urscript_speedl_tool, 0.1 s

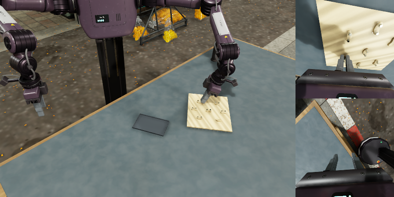R -425 616 687, 0 100 0, -23 0 97, 44. L 274 745 893, -34 94 2, -11 -2 -99, 6. Base. Camera 772, 0 64 77, 100 1 0

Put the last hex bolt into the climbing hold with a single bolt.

speedl(in_tool([0.000, 0.000, 0.000, 0.00, 0.00, 0.00]), a=5) # right
rq_move(153) # right
speedl(in_tool([0.000, 0.000, 0.000, 0.00, 0.00, 0.00]), a=5) # left
rq_move(225) # left
set_base([0.000, 0.000, 0.00])
